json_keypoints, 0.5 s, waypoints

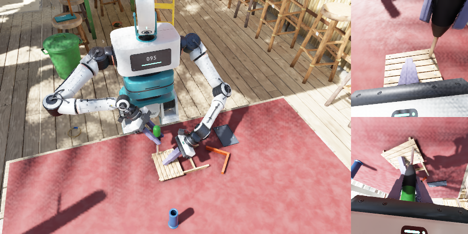R 414 -45 161, 37 53 -76, -82 57 0, 35. L 477 -33 40, 1 -72 -69, -100 0 -1, 0. Base. Camera 1231 -249 1186, -66 23 -72, 32 95 1
{"right": {"points": [370.1, -108.1, 253.1, 436.9, -60.2, 161.5, 391.6, -28.9, 161.3]}, "left": {"points": [475.5, 53.3, 122.8, 466.7, -33.2, 39.5, 486.7, -33.2, 39.7]}, "base": [0.0, 0.0, 0.000]}

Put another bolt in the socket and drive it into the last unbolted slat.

{"right": {"points": [371.5, -108.9, 254.8, 423.6, -51.0, 162.9, 407.1, -39.6, 163.0]}, "left": {"points": [474.3, 54.0, 113.6, 464.6, -31.1, 28.9, 484.6, -31.0, 29.0]}, "base": [-0.2, 0.0, 0.000]}
